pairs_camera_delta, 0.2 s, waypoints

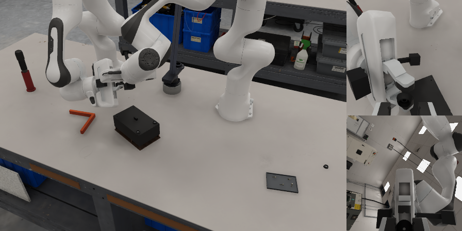R -212 -139 1229, 91 -15 -37, -15 -99 4, 18. L -197 -143 1199, -44 11 89, 89 -11 45, 30. Camera 1697, 1 -78 -63

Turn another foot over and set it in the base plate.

R: position x=+0 y=+0 z=+0 grip=-17 | L: position x=-4 y=+1 z=+7 rotation rx=+0.0 ry=+0.3 rz=+0.0
